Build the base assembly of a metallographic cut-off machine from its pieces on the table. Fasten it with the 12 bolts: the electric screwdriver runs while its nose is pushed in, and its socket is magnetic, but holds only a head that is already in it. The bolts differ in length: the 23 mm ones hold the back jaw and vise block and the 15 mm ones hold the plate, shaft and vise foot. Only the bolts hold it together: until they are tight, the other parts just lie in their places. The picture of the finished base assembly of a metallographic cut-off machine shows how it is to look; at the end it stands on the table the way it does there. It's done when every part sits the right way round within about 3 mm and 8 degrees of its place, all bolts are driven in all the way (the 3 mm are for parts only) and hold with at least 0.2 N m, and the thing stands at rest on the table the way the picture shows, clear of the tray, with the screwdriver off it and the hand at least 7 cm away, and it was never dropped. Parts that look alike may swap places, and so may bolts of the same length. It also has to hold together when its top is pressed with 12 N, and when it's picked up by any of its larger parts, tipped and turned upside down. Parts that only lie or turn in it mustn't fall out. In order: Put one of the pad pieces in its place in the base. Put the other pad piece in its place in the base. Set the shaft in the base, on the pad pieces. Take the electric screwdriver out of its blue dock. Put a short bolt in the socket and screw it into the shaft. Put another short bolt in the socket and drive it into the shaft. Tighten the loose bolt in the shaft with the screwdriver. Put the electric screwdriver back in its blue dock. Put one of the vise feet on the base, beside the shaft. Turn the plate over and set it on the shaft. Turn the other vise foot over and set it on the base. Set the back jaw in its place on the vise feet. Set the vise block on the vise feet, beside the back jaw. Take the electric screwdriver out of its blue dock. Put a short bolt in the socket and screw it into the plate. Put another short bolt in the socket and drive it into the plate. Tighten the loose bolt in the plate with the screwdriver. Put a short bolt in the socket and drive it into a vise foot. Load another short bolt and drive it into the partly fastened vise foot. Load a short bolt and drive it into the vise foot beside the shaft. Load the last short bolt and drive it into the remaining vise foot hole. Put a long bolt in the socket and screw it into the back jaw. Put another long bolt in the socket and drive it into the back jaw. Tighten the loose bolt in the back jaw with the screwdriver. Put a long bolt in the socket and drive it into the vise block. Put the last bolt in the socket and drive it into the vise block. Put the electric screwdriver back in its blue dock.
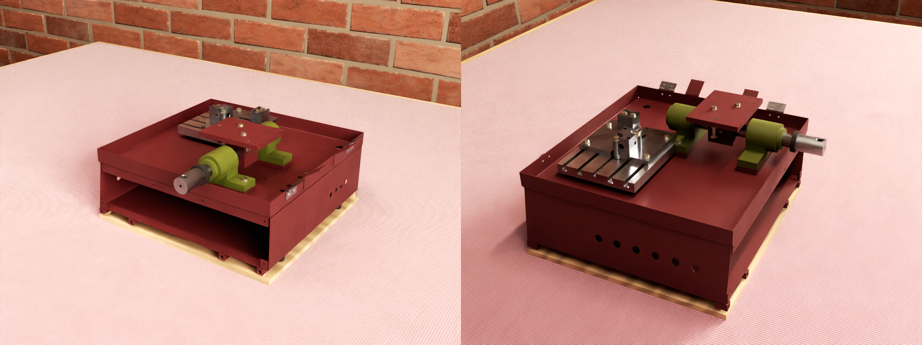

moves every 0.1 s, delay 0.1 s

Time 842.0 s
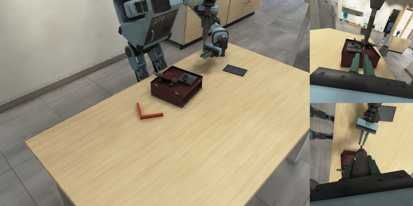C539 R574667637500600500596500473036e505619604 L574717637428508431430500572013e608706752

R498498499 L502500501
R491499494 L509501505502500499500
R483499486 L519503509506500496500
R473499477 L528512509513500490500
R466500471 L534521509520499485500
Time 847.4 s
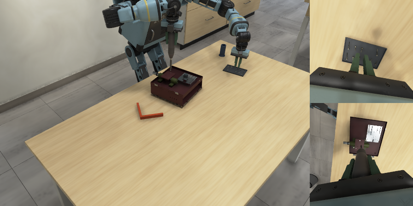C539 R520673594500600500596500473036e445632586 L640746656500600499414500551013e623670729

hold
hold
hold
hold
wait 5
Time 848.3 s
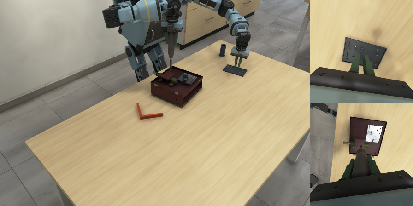C539 R520673594500600500596500473036e445632586 L640746656500600499414500551013e623670729

hold
hold
hold
hold
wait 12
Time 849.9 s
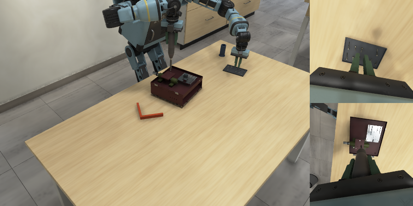C539 R520673594500600500596500473036e445632586 L640746656500600499414500551013e623670729

hold
hold
hold
hold
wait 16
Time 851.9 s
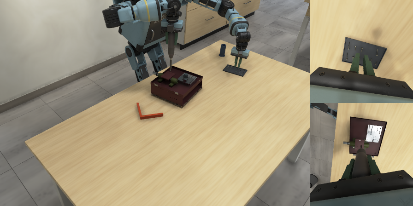C539 R520673594500600500596500473036e445632586 L640746656500600499414500551013e623670729

hold
hold
hold
hold
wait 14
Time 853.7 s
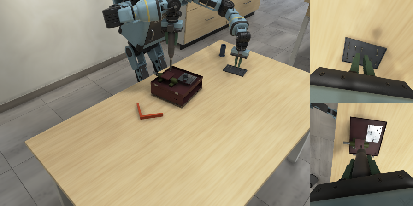C539 R520673594500600500596500473036e445632586 L640746656500600499414500551013e623670729

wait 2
L500501500500500500503
R499500500 L501510500
R499503501 L502519499500500500494
R500506501 L501521499
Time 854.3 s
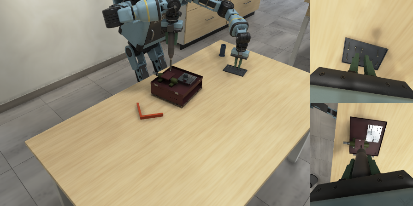C539 R520673594500600500596500473036e444632586 L640749656500600499414500551016e623671728

R500508500 L501517500
R500508500 L500512500
R500508500 L499507500
R500507500 L499504500
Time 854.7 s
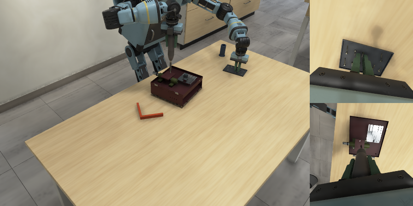C539 R520677594500600500596500473036e444633586 L640756655500600499414500551009e621675726

R500505500 L500503500
R500503501 L500501500500500500503
R501502501 L500502500500500500491
R501501501 L499502501
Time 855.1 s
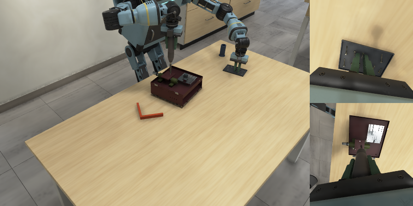C539 R520680594500600500596500473036e444634586 L640757655500600499414500551012e620675726

R500501501
hold
R500500500
hold
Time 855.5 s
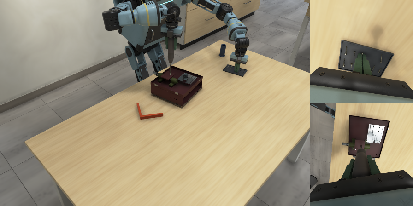C539 R520681594500600500596500473036e444635586 L640757655500600499414500551002e620675726

R500499500
R500499500
R500500500
hold
hold
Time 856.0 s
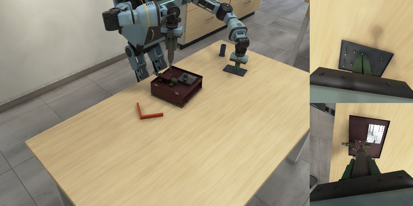C539 R520681594500600500596500473036e444635586 L640757655500600499414500551002e620675726

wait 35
R500500500e499497501
Le499499498
hold
R500500501
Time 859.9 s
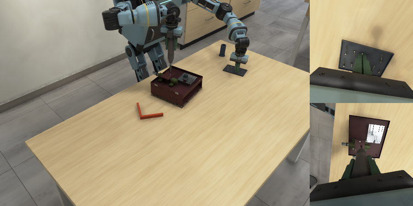C539 R520681594501600500596499473036e443635586 L640756655500600499414501551002e620675725

R501498501
R501501500
hold
R500500500
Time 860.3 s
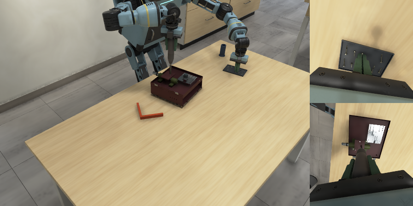C539 R520682594500600500596500473036e444635586 L640757655500600499414500551002e620675726

R500501500
hold
R500500501
hold
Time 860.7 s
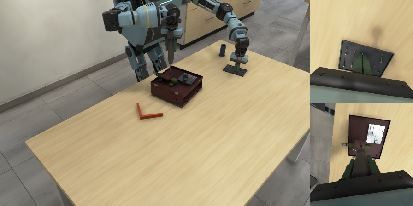C539 R520683594500600500596500473036e444636586 L640757655500600499414500551002e620675726

hold
R500500500
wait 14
R500501500
R500502501
R500502500
R500502500
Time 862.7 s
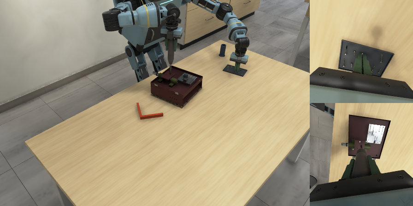C539 R520683595501600499596499473036e444636586 L640757655500600499414500551002e620675726

hold
R500502500
hold
R500502499
hold
R500502500
hold
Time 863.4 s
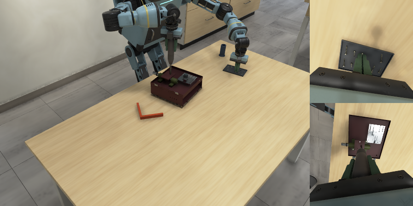C539 R520683594501600500596499473036e443636586 L640757655500600499414500551002e620675726

hold
hold
R500503500
hold
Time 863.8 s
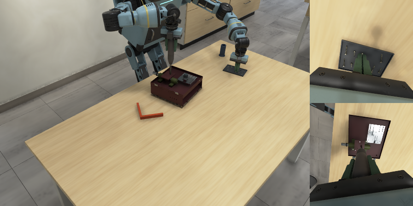C539 R520683595501600499596499473036e443636586 L640757655500600499414500551002e620675726

Re500497500
Le500501499
R500502501e500500500 L500502500
hold
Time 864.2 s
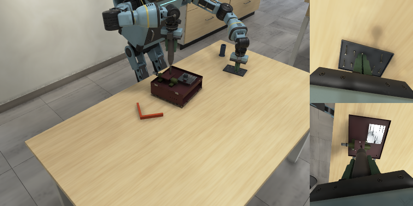C539 R520684595501600499596499473036e443635586 L640757655500600499414500551002e621675726

R500505500 L499503501
hold
hold
hold
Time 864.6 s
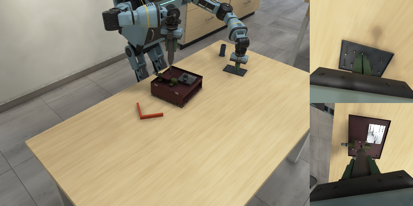C539 R520684595501600499596499473036e443635586 L640757655500600499414500551002e621675726

hold
hold
hold
hold
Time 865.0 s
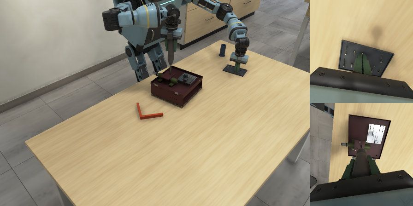C539 R520684595501600499596499473036e443635586 L640757655500600499414500551002e621675726

hold
hold
hold
hold
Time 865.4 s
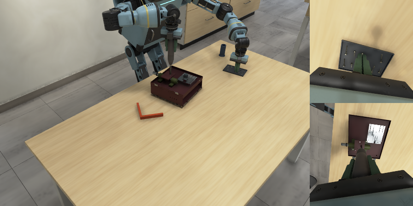C539 R520684595501600499596499473036e443635586 L640757655500600499414500551002e621675726

hold
hold
hold
hold
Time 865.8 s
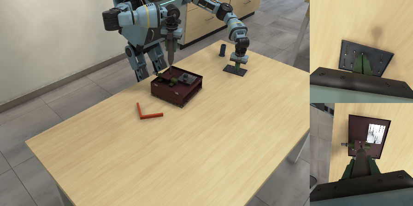C539 R520684595501600499596499473036e443635586 L640757655500600499414500551002e621675726

hold
hold
hold
hold
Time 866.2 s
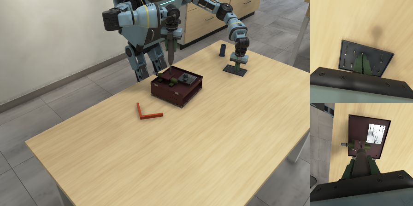C539 R520684595501600499596499473036e443635586 L640757655500600499414500551002e621675726

hold
hold
hold
hold
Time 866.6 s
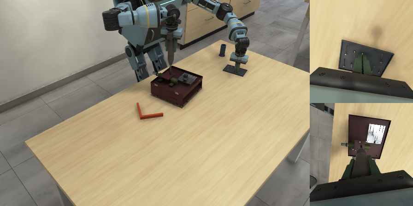C539 R520684595501600499596499473036e443635586 L640757655500600499414500551002e621675726

R501496501 L499494501500500501500
R503487503 L499482501
R513482511 L491470496495501505500
R527481521 L475465490488503512500
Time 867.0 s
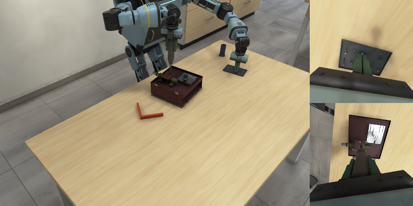C539 R520682595500600500596500473036e444635586 L640754656499600499414500551002e622674727

R537486527 L462471487482505518500
R542489529e546485502 L455477485479505521500
R542490529 L449479484477505522500
R541490529 L447477485475505522500
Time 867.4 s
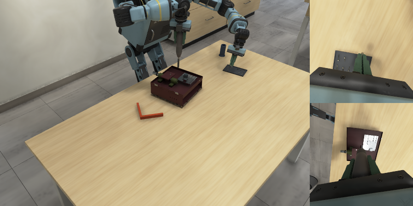C539 R535676606500600500596500473036e461629586 L625741650476594477418493557002e625673738

R539492530 L446481486475505522500
R539489531e545488513 L448479484474505522500
R539490530 L449478484474504521500e488533515
R537492528 L450478487474503521500
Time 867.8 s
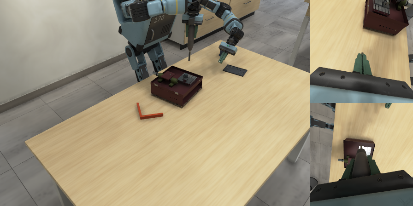C539 R552672619500600500596500473036e481624590 L603731643447568449425491566002e623683747

R535487527 L454471485473502520500
R531496526 L451483489475502520500
R527492521 L461481490478501516500
R520493514 L472486494485501511500
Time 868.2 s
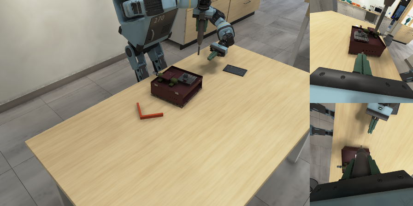C539 R567669631500600500596500473036e498620598 L582721637431526433430496571002e614699751

R512496509 L483492497491500507500
R507498506 L493498499
R504498504
R503498503
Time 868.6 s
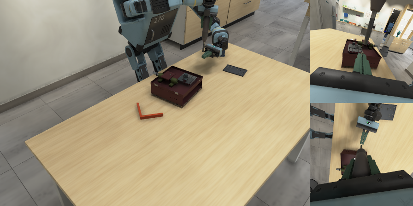C539 R574667635500600500596500473036e504620603 L574716636429508430430500571002e607706751

R502498501
hold
R500499500 L499500500
hold
